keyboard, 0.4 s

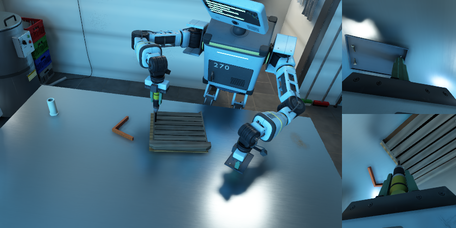R -20 756 1043, 0 100 0, 93 0 -36, 32. L 383 918 780, 0 100 0, -59 0 -81, 0. Base. Camera 937, 5 63 78, 100 -7 0

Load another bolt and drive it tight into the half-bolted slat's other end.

R> x18 L> r6 w1 z3
